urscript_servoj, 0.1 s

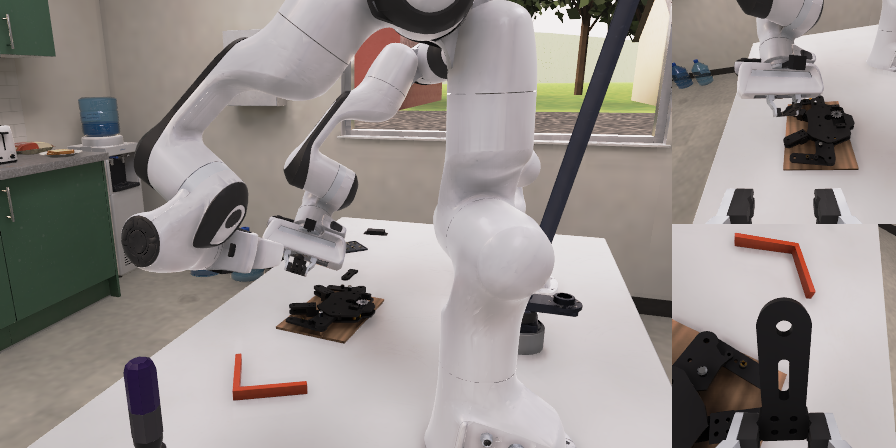R joints 20 24 16 126 93 38 16, 497 31 124, -2 80 -60, 92 26 30, 26. L joints -24 2 9 142 69 84 28, 489 277 261, 1 -96 -29, -99 3 -13, 35. Camera 17 1080 545, 33 -91 -26, -94 -34 -1
servoj([0.3434, 0.4225, 0.2726, 2.1998, 1.6177, 0.6555, 0.2818]) # right
rq_move(172) # right
servoj([-0.4108, 0.0299, 0.1653, 2.4708, 1.2061, 1.4741, 0.4879]) # left
rq_move(142) # left

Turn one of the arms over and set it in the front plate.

servoj([0.4240, 0.3711, 0.2378, 2.2534, 1.3911, 0.4869, 0.3903]) # right
rq_move(200) # right
servoj([-0.4558, -0.0394, 0.1113, 2.4810, 1.0350, 1.4474, 0.4470]) # left
